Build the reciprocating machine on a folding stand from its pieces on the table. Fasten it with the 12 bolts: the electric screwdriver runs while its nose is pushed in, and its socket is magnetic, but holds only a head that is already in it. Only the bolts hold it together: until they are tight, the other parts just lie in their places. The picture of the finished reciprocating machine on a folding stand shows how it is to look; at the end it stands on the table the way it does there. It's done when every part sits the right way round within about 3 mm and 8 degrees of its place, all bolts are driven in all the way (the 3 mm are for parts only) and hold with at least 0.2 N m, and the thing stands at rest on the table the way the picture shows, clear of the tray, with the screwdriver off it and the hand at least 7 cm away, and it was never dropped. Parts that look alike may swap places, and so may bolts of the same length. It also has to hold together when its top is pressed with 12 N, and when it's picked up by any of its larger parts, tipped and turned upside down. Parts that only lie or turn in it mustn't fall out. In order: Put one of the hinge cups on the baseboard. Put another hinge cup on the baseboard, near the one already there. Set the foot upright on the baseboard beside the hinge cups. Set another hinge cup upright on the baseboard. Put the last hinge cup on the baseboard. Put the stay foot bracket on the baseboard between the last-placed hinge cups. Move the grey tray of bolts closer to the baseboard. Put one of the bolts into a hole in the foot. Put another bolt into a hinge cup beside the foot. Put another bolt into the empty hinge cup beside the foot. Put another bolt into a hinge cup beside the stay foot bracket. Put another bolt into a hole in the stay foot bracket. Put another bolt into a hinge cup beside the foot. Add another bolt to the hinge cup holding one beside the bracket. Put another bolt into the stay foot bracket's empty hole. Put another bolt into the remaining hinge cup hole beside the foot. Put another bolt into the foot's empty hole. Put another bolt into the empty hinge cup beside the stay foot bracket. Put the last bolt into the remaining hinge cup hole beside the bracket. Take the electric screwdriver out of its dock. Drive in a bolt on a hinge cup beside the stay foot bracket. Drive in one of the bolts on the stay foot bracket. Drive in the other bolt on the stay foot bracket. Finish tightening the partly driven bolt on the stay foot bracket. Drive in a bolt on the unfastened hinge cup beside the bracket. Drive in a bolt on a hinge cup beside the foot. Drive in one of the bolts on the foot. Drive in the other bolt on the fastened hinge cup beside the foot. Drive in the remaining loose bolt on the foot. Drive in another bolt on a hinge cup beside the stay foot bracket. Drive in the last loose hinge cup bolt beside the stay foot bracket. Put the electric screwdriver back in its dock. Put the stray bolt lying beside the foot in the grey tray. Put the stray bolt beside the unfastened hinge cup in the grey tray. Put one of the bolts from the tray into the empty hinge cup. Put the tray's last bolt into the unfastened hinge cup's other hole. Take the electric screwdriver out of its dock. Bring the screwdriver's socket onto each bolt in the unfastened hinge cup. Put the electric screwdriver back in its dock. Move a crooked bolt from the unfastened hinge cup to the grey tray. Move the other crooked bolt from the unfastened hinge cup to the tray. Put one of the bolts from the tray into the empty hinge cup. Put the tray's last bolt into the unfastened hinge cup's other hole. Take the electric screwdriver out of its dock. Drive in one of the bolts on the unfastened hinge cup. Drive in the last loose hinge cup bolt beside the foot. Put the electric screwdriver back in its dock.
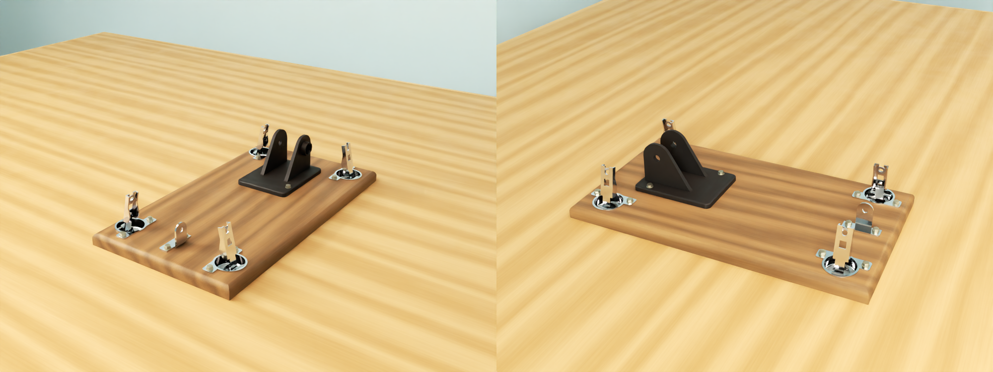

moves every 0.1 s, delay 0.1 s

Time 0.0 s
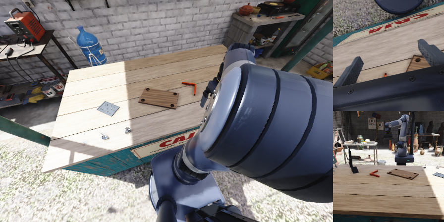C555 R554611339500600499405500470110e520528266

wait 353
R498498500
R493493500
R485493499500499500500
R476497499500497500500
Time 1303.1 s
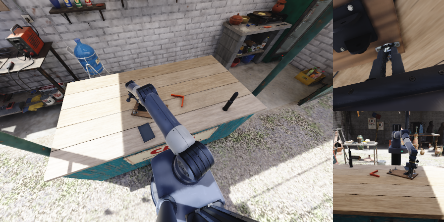C556 R431704412503598517402500520013e473605341

R501497499500499500500
R501496499
hold
R502496500500499500500
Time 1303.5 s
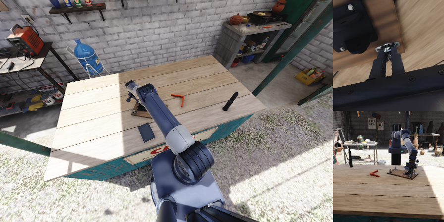C556 R431704412503598517402500519013e473605341

R502496500
R501496499
R501496499
R501496499
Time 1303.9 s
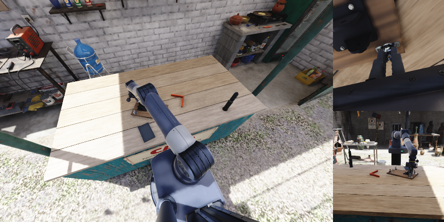C556 R431703412503598517402500518013e473604341

hold
R501497500
hold
hold
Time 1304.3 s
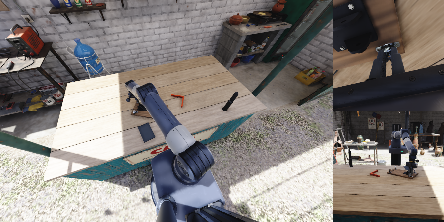C556 R431703412503598517402500518013e473604341

hold
hold
hold
hold
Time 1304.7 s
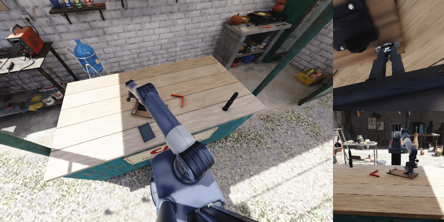C556 R431703412503598517402500518013e473604341

hold
hold
hold
hold
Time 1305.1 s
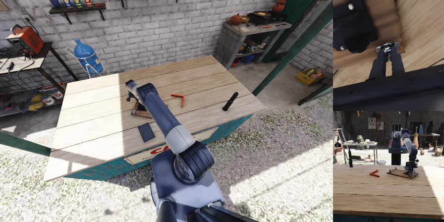C556 R431703412503598517402500518013e473604341

hold
hold
hold
hold
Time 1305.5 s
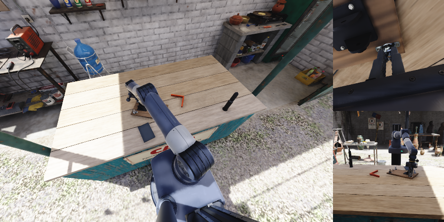C556 R431703412503598517402500518013e473604341

hold
hold
hold
hold
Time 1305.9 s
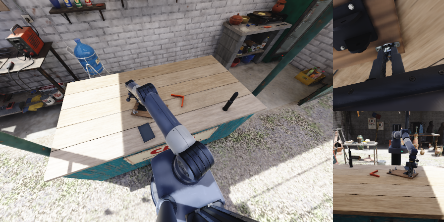C556 R431703412503598517402500518013e473604341

hold
hold
hold
hold
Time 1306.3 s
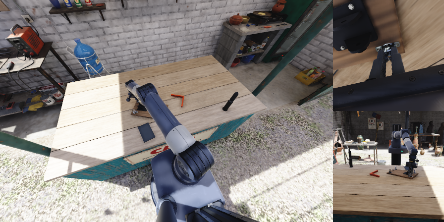C556 R431703412503598517402500518013e473604341

hold
hold
hold
hold
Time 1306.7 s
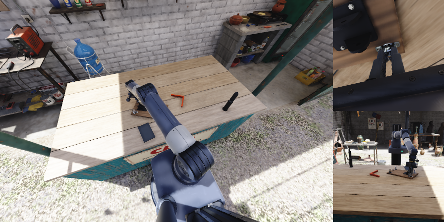C556 R431703412503598517402500518013e473604341

hold
hold
hold
hold
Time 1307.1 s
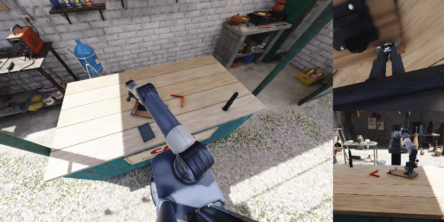C556 R431703412503598517402500518013e473604341

R501499499
hold
R501500499
hold
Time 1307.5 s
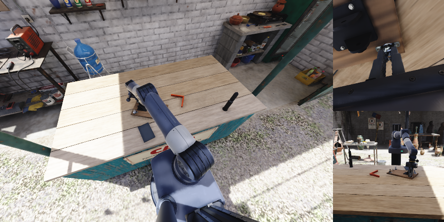C556 R431703412503598517402500518013e473604341

R501499500
R501499500
R501500499
hold
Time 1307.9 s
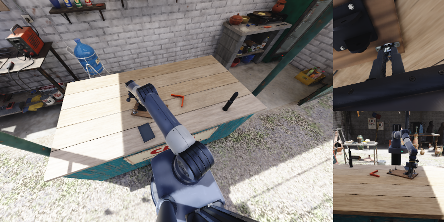C556 R431704412503598517402500518013e473605342

R501499499
hold
hold
R501499499
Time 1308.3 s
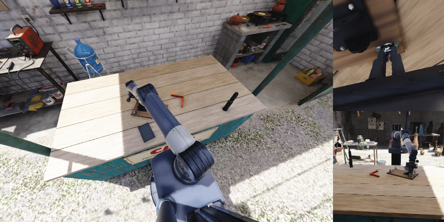C556 R431704412503598517402500518013e473605342

hold
hold
hold
hold
